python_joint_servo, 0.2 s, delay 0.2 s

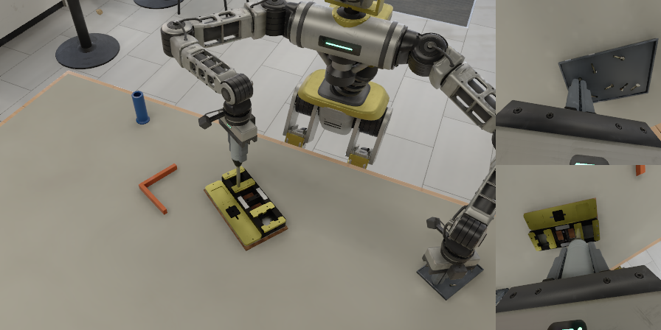R joints 92 40 -88 105 -88 92 -85, 429 -147 946, 1 0 -100, -50 -87 0, 38. L joints 57 63 -71 78 -102 76 -132, 453 432 775, 0 0 -100, -56 83 0, 2. Torso joints 379. Base. Camera 1163 249 1799, -61 -30 -74, -45 89 0
right.servo_j([1.605, 0.703, -1.543, 1.841, -1.535, 1.613, -1.480])
right.gripper.move(0.038)
left.servo_j([0.995, 1.106, -1.248, 1.366, -1.777, 1.324, -2.304])
left.gripper.move(0.002)
torso.move(0.379)
base.move(0.000, 0.000, 0.000)

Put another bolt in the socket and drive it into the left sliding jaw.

right.servo_j([1.593, 0.704, -1.550, 1.841, -1.545, 1.600, -1.481])
right.gripper.move(0.028)
left.servo_j([0.994, 1.103, -1.250, 1.360, -1.778, 1.325, -2.306])
left.gripper.move(0.000)
